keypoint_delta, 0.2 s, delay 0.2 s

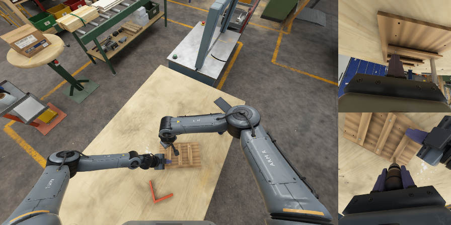R -2 771 144, 2 100 0, -75 1 -66, 35. L 1 875 36, 66 75 3, -3 -1 100, 0. Base. Head 0 64. Camera 932, 0 90 44, 100 0 0

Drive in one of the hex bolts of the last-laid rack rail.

R502505498491501495506501508 L500505499498501500498501500 B500500500 E501500
